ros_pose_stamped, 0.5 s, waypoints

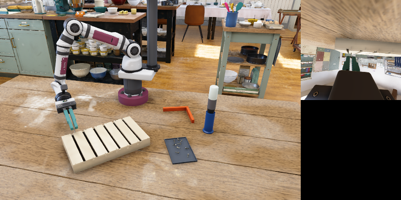R 414 -131 829, 67 63 -39, -68 73 1, 6. Camera 1113 360 1376, -86 -20 -47, -23 97 0
pose: {position: {x: 0.4136, y: -0.1309, z: 0.8292}, orientation: {x: -0.302, y: 0.778, z: 0.204, w: 0.512}}
gripper: {position: 0.0062}

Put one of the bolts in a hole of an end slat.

pose: {position: {x: 0.4133, y: -0.1317, z: 0.8249}, orientation: {x: -0.303, y: 0.778, z: 0.204, w: 0.510}}
gripper: {position: 0.0002}
